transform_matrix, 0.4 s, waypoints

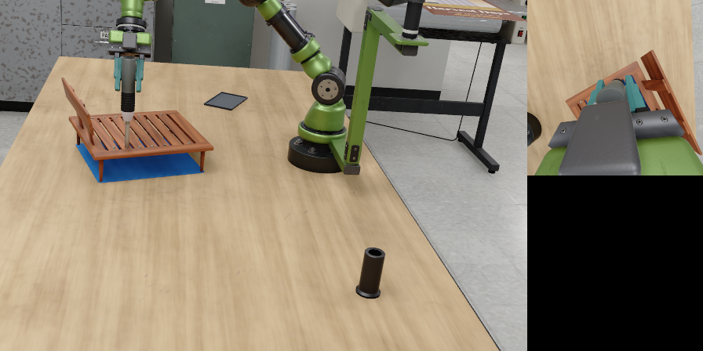R 508 162 233, 1 45 -90, 100 0 1, 36. Camera 432 1802 748, -14 -90 -40, -99 11 10
matrix: 0.000 1.000 0.007 0.508 0.895 -0.003 0.445 0.162 0.445 0.007 -0.895 0.233; gripper: 0.036

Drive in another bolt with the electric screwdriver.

matrix: 0.000 1.000 0.006 0.507 0.896 -0.003 0.444 0.162 0.444 0.005 -0.896 0.228; gripper: 0.027
